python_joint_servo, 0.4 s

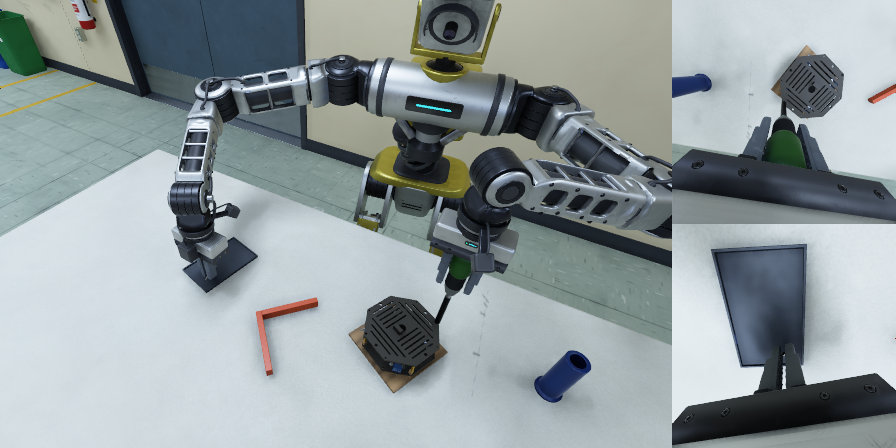R joints 74 65 -88 88 -98 75 -145, 459 -393 25, 3 -1 -100, 20 98 -1, 6. L joints 89 33 -77 101 -89 102 58, 438 111 195, 2 0 -100, -17 -99 0, 36. Torso joints 347. Base. Camera 856 24 658, -70 -21 -68, -32 95 4
right.servo_j([1.285, 1.136, -1.538, 1.537, -1.709, 1.315, -2.524])
right.gripper.move(0.006)
left.servo_j([1.557, 0.570, -1.348, 1.761, -1.557, 1.773, 1.015])
left.gripper.move(0.036)
torso.move(0.347)
base.move(0.000, 0.000, 0.000)

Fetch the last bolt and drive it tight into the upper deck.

right.servo_j([1.267, 1.143, -1.535, 1.560, -1.725, 1.308, -2.344])
right.gripper.move(0.004)
left.gripper.move(0.026)
